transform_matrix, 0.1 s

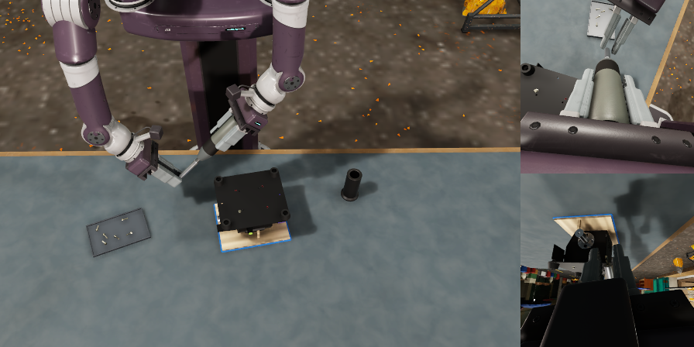R 434 -87 127, 7 65 -76, -97 -12 -19, 18. L 401 32 233, 21 -69 -70, -95 -30 0, 36. Base. Camera 1145 117 1101, -59 1 -81, 2 100 -1
right matrix: 0.212 -0.975 0.072 0.434 -0.753 -0.116 0.647 -0.087 -0.623 -0.191 -0.759 0.127; gripper: 0.018
left matrix: 0.212 -0.954 0.213 0.401 -0.663 -0.300 -0.685 0.032 0.718 0.004 -0.696 0.233; gripper: 0.036
base: 0.000 0.000 0.000

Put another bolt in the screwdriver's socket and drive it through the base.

right matrix: 0.242 -0.968 0.067 0.436 -0.753 -0.143 0.642 -0.094 -0.612 -0.206 -0.763 0.122
left matrix: 0.212 -0.954 0.213 0.399 -0.662 -0.300 -0.687 0.037 0.719 0.005 -0.695 0.238; gripper: 0.026
